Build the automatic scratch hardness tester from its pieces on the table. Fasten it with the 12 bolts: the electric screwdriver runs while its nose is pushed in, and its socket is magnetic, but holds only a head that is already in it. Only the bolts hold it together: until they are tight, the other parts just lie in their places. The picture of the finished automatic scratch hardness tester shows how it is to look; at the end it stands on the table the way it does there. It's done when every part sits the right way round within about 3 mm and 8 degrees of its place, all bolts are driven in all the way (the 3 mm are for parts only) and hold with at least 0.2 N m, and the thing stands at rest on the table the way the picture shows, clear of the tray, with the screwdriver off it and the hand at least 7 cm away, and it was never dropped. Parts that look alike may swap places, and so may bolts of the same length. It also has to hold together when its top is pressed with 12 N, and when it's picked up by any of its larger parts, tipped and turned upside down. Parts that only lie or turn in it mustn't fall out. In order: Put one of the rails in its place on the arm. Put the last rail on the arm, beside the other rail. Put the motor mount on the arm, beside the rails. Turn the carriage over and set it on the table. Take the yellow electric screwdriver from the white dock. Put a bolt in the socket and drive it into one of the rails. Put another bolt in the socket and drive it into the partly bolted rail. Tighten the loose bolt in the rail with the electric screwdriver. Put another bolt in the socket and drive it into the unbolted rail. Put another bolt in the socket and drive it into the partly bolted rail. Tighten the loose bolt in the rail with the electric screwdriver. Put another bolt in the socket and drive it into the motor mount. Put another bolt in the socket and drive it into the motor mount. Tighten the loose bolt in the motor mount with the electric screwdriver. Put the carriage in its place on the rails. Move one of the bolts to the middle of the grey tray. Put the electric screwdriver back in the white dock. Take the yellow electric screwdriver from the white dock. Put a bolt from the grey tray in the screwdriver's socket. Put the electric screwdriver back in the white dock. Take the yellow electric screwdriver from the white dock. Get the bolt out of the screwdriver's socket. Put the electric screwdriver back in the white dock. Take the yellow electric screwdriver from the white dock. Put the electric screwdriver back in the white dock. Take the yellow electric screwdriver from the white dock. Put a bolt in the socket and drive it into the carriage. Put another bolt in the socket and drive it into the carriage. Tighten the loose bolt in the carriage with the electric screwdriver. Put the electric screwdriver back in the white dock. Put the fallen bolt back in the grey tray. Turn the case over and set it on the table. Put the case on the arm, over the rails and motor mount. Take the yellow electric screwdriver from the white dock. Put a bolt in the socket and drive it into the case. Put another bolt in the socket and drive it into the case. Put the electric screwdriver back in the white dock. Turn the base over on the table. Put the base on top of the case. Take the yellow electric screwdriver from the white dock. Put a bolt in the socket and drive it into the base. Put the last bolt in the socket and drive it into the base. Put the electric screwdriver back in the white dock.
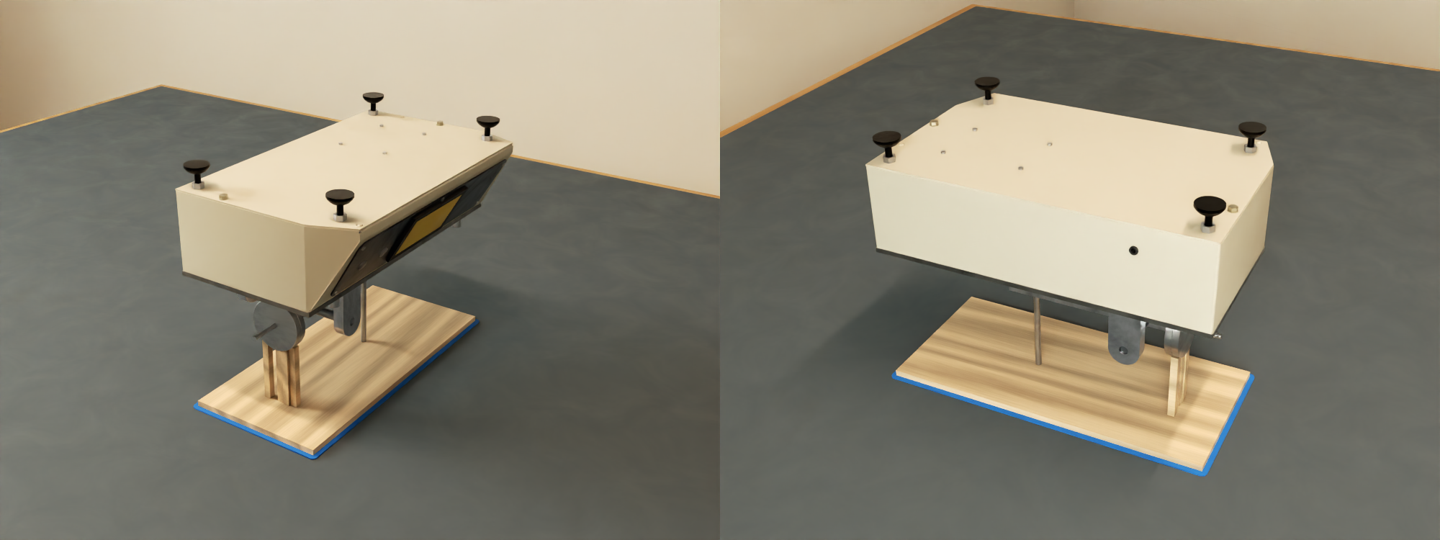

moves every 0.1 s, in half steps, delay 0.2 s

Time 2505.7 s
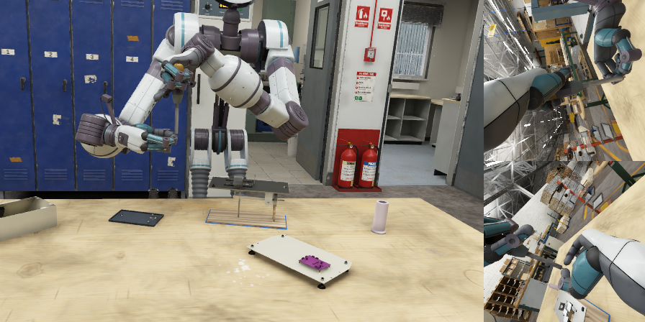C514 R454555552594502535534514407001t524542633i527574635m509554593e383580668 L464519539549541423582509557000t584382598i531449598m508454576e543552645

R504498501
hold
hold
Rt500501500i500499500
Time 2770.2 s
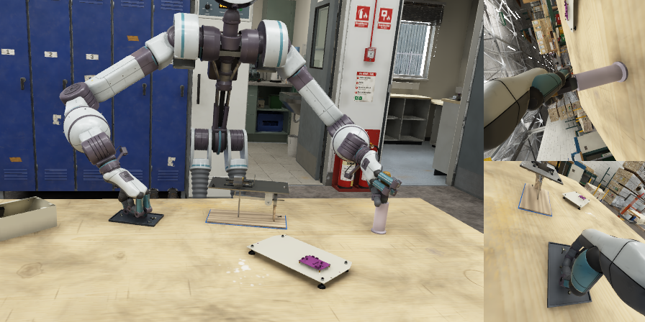C514 R420627574507599510585500447000t524549633i528565635m509554583e341549675 L631591575583536457543507590000t584382598i532422616m507434600e617571733

Li500504495m500501497
L502500498m500501496
Rt501503498 Li500503497m500501496
L502502498502502500500i500503497m500501496
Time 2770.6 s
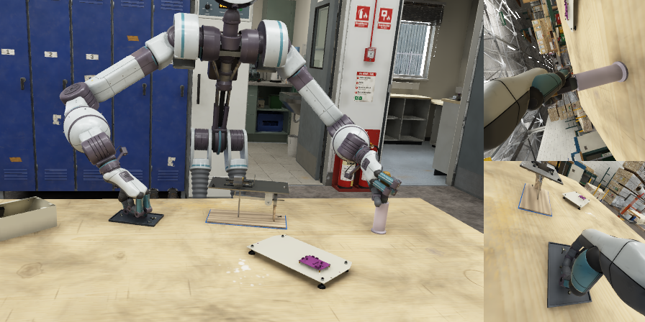C514 R420627574507599510585500447000t524549633i528565635m509554583e341549675 L632591574583536457543507590000t584382598i532427611m507435598e617572733

L503502496i500503497m500501496
Rt501503499 L503502496502500502500i499503497
L503502496i499502496m500501496
L503502494i500503496
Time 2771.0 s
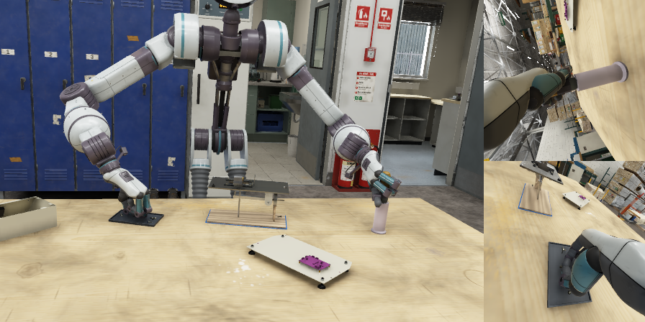C514 R420627574507599510585500447000t524549633i528565635m509554583e341549675 L632592574583537457543507590000t583382598i533430609m507437595e618571732

L503504493502500500500m500501496
L504504491i500502496
L504504491502500500500i500502496m500501496
L503504493i500502496
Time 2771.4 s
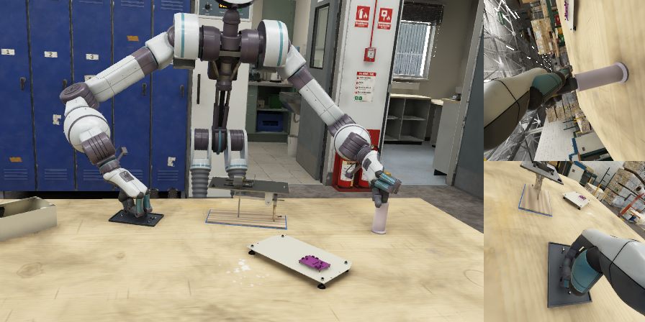C514 R420627574507599510585500447000t524549633i528565635m509554583e341549675 L632592573582538458543507590000t584382598i532433606m507439593e618570731

L503506493500498500500i500502496
L503504494500498500500i500502496m500500496
L503504494500498500500i500502496m500500496
Li500502496
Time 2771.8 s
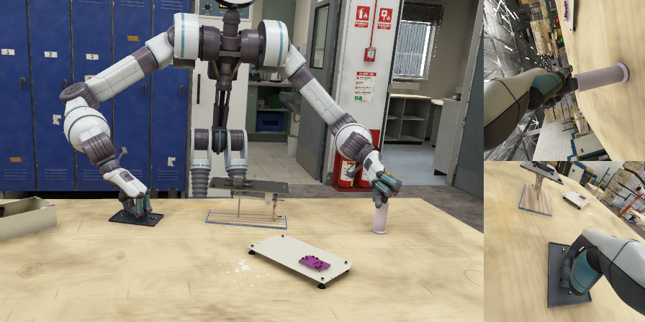C514 R420627574507599510585500447000t524549633i528565635m509554583e341549675 L632592572581540458544506590000t584382598i532435605m507441591e619569730

Li500502496m500500496
Li500502496m500500496
hold
Li500502496m500500496
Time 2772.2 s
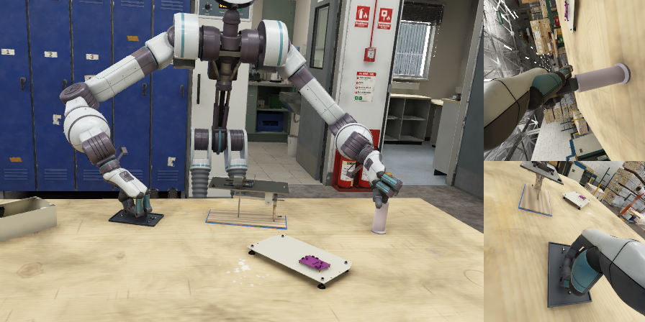C514 R420627574507599510585500447000t525549633i528565635m509554583e341549675 L632592572581541458543506590000t584382598i532437604m507442590e619569729

Lm500500496
Li500502496
Lm500500496
Li500502496
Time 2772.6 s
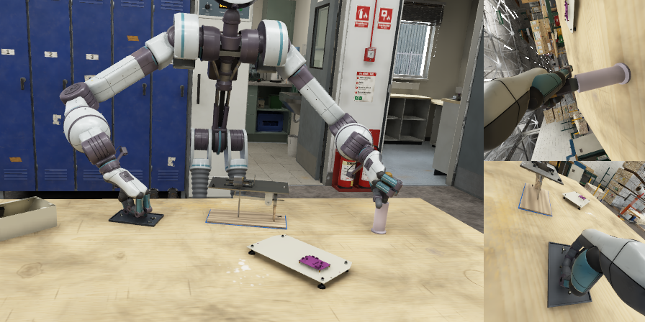C514 R420627574507599510585500447000t525549633i528565635m509554583e341549675 L632592571581540458543506590000t584382598i532439603m507443590e619569729

Lm500500496
Li500502496
Lm500500495
Li500502496
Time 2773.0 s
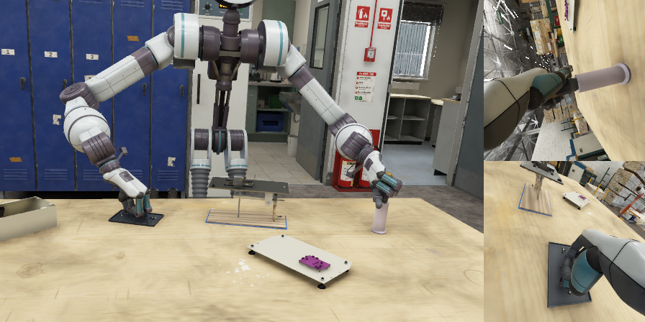C514 R420627574507599510585500447000t525549633i528565635m509554583e341549675 L632592571581540458543506590000t584382598i532440602m507443589e619570729

hold
L502500498i500502495
L502496500m500500495
L502484500
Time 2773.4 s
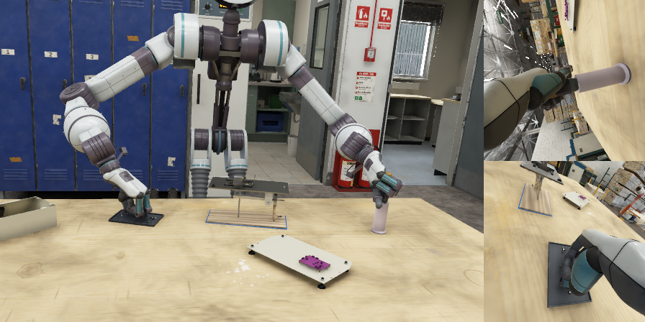C514 R420627574507599510585500447000t525549633i528565635m509554583e341549675 L632592571581540458543506590000t584382598i531441602m507444588e618570729

L500468500i500502495
L498450500m500499495e524472492
L498436500m500499495
Ri500497499 L500422498i500501495m500499495
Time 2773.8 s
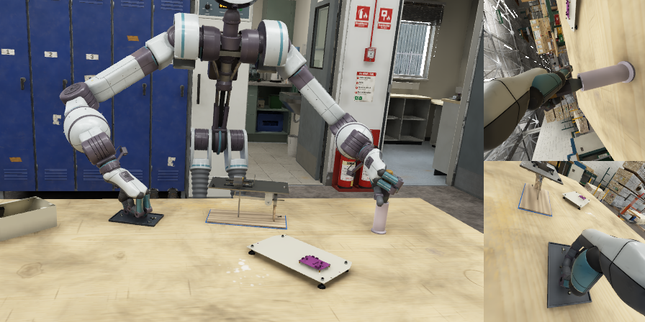C514 R421627574507599510585500447000t525549633i528565635m509554583e341549675 L632589571582540459543506590000t584382598i531443601m507446587e619569729

L500420500i500501495m500499495
L500418500i500501495
L500420500i500501495m500499495
L500430500
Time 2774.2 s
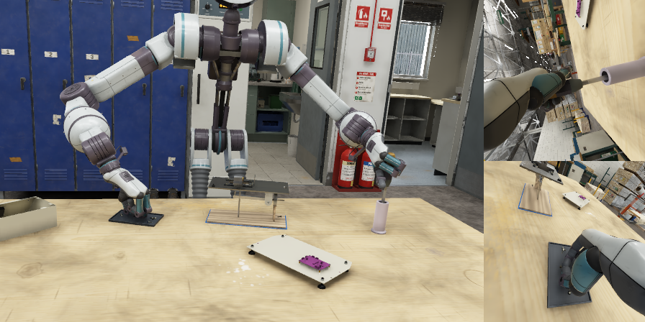C514 R421627574507599510585500447000t524549633i528565635m509554583e341549675 L632574571582539458543506590000t584382598i531445599m507447586e625562727

L500450500i500501495m500499495
L500472500
L500488500i500501495m500499495
hold
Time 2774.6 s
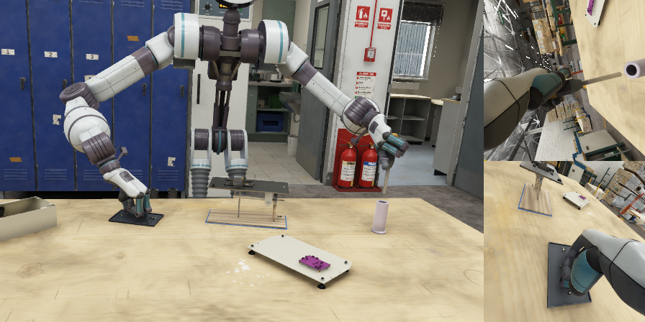C514 R421627574507599510585500447000t524549633i528564636m509554583e341549675 L632560571582539458543506590000t584382598i531446598m507448585e629556725

L500498500502500502500i500501495m500498495
Lm500498495
Li500501495
Li501501495m500498495
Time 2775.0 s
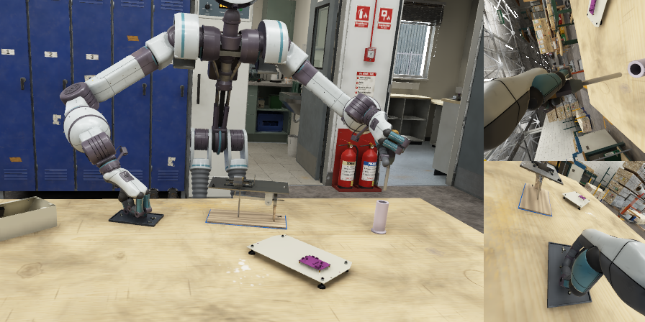C514 R421627574507599510585500447000t524549633i528564636m509554583e341549675 L632559571582540459543506590000t584382598i531447597m508449583e630555725

hold
Li500501494m500498495
hold
Lm499498495
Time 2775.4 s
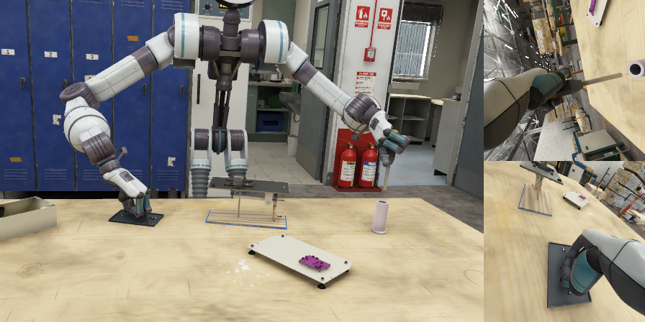C514 R421627574507599510585500447000t524549633i528564636m509554583e341549675 L632559571582540459543506590000t584382598i532449596m508450582e630555724

Li500500494m499498495
Li500500494
Lm500498495
Li501500494m500498495
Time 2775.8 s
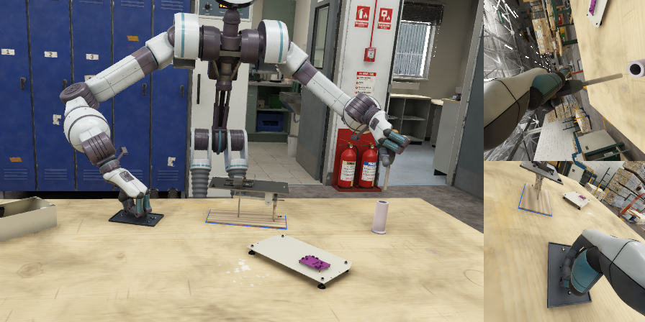C514 R421627574507599510585500447000t524549633i528564636m509554583e341549675 L632559571582540459543506590000t584382598i531450595m507451581e630555724

Lm500498495
Li500500494m500498495
hold
Li500500494m500498495
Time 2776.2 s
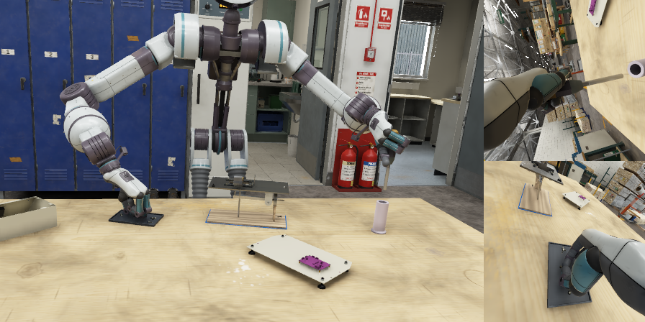C514 R421627574507599510585500447000t524549633i528564636m509554583e341549675 L632559571582540459543506590000t584382598i531451594m507452580e630555724

hold
Li501500494
Lm500498495
hold
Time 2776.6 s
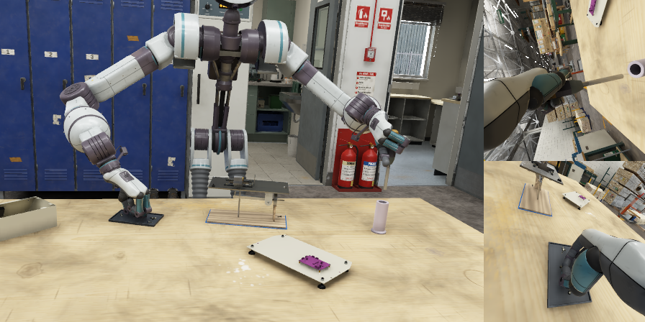C514 R421627574507599510585500447000t524549633i528564636m509554583e341549675 L632559571582540459543506590000t584382598i531452593m508452579e630555724

Li500500494
hold
Lm500498495
hold
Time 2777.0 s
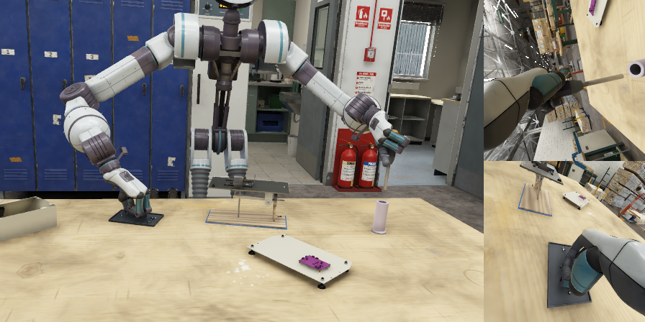C514 R421627574507599510585500447000t524549633i528564636m509554583e341549675 L632559571582540459543506590000t584382598i531453592m508452578e630555724

Li500500494
hold
hold
hold
hold
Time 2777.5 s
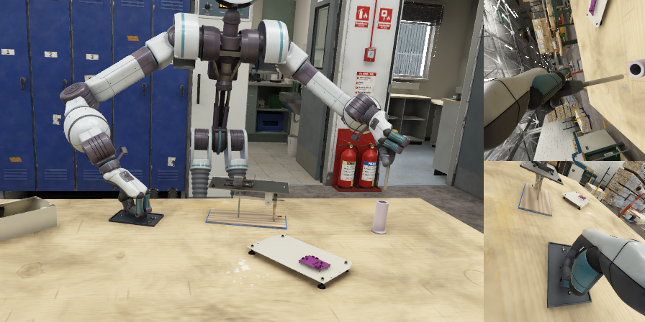C514 R421627574507599510585500447000t524549633i528564636m509554583e341549675 L632559571582540459543506590000t584382598i531454590m508452578e630555724

Li501500495
hold
hold
hold
hold
hold
hold
hold
hold
hold
hold
hold
hold
hold
hold
hold
hold
hold
Rt501504498
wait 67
L492498498
L478496496500502502500
L455490491500504502500
L429484486500506500500
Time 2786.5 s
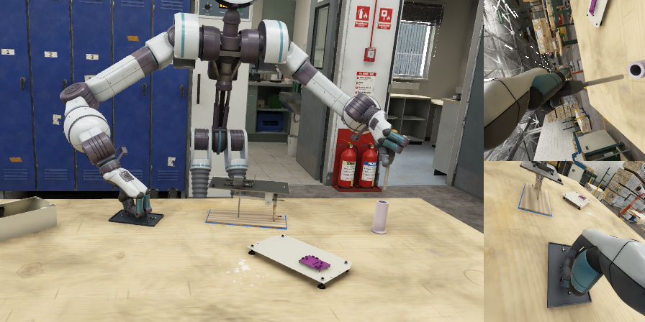C514 R421627574507599510585500447000t524549633i528565636m509554583e341549675 L631559571582540458543506590000t584382598i531454590m508452578e630555724

L410482482500508500500
L398484480500508502500
L396482480500508502500
L396482480500510502500i500500495
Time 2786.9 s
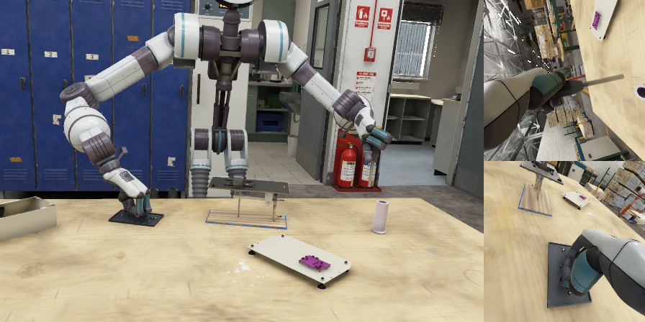C514 R421627574507599510585500447000t525549633i528565636m509554583e341549675 L616556568579540454547506588000t584382598i531454590m508452578e626558719

L400480481500510502500m500498495
L402480481500510502500e467514451
L401480483500508502500
L398482482500508502500i500500495
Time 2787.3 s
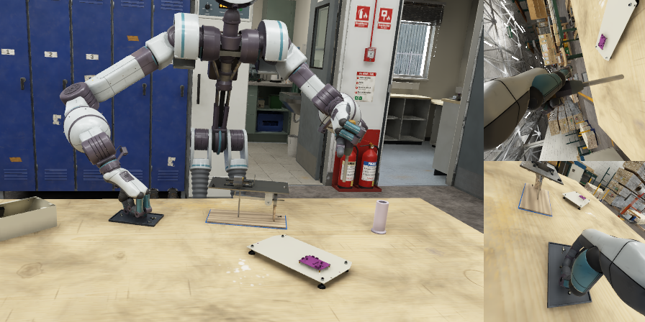C514 R421627574507599510585500447000t525549633i528565636m509554583e341549675 L594552563576540449553507584000t584382598i531454590m508453578e618564709

L396482482502510500500
L398480480502510500500
L399478483500510502500
L401476483500510502500i500500495
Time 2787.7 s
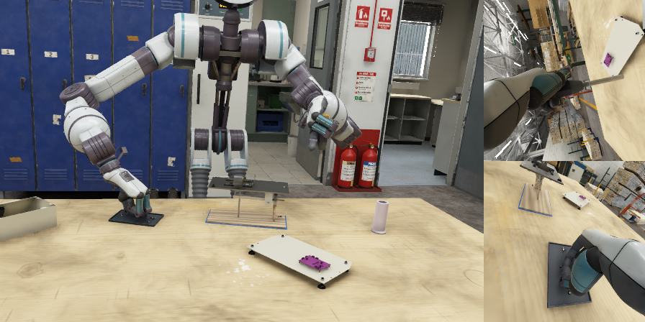C514 R421627574507599510585500447000t525549633i528565636m509554583e341549675 L572548559572540444559507581000t584382598i531454590m508453578e609567698

L401476485500510502500e453502448
L398480482500510502500
L394480481500510502500
L394480479502510502500i501500495
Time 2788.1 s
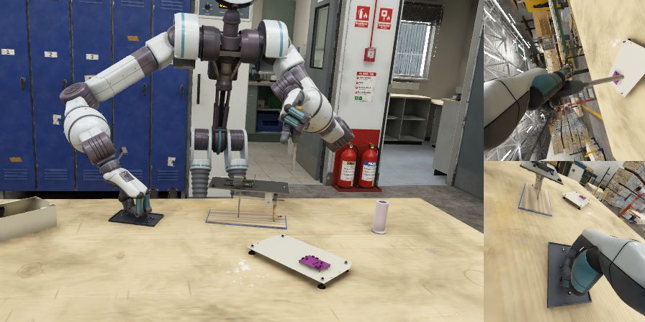C514 R421627574507599510585500447000t525549633i528564636m509554583e341549675 L551544555568540439564508576000t584382598i531454590m508453578e599569687

L396478480500510502500
L398480480500510502500
L398482482500510502500e439492449
L398480480500508502500
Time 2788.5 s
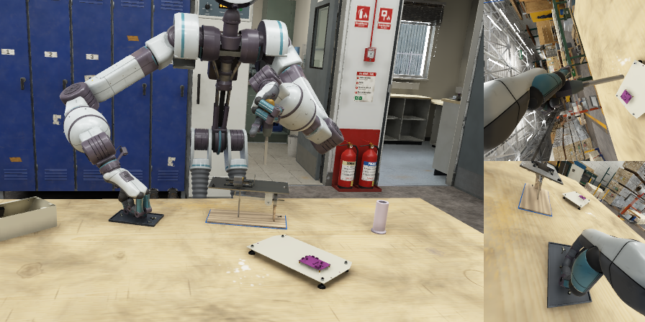C514 R421627574507599511585500447000t525549633i528564635m509554583e341549675 L529540551564540434569508572000t584382598i531454589m508453577e586569676

L398480482500510502500m500498495
L398480482502510502500
L397482484502510502500
L397484484500510502500i500500495
